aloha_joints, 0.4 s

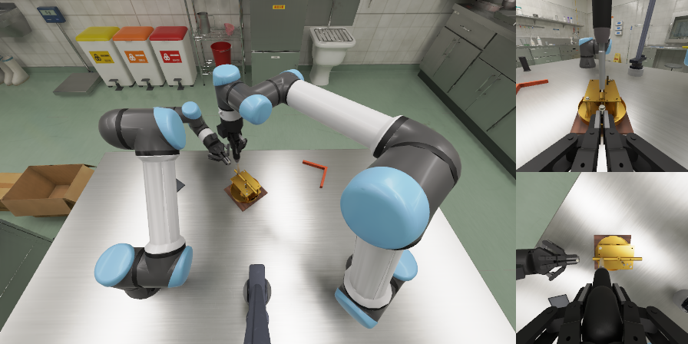R joints 39 19 76 95 90 90, 464 79 287, 0 0 -100, -78 -63 0, 35. L joints 0 45 76 47 52 10, 541 141 109, -76 -62 -21, -63 78 0, 3. Camera -86 -1 856, 60 -1 -80, -2 -100 0
[-0.003, 0.791, 1.330, 0.823, 0.914, 0.171, 0.03, 0.680, 0.332, 1.335, 1.664, 1.571, 1.568, 0.41]

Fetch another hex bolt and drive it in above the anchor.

[-0.003, 0.791, 1.330, 0.823, 0.914, 0.171, 0.00, 0.690, 0.333, 1.332, 1.665, 1.585, 1.578, 0.29]
